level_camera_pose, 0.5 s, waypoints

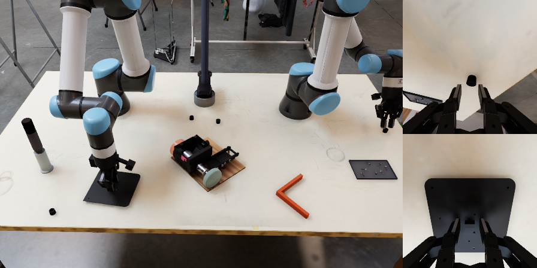R -312 900 794, 0 100 0, -17 0 -99, 36. L 782 891 1117, 0 89 -45, 96 13 26, 32. Camera 937, 0 65 76, 100 0 0
R422725449500600500483500401036 L696723529500589455596513526032

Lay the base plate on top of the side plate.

R422725449500600500483500401000 L696725532499572430600501499032
